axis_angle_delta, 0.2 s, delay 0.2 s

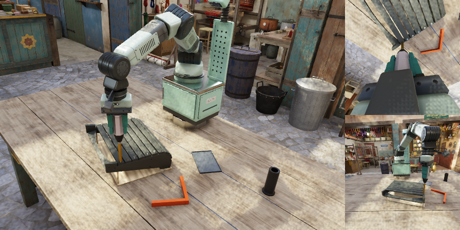R 576 176 246, -2 -2 -100, -79 61 0, 35. Camera 998 838 713, -63 -62 -47, -71 70 5

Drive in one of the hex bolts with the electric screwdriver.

position: -0.1 0.0 -0.3; rotation: -0.99 0.06 0.13 0.5; gripper: 0.0
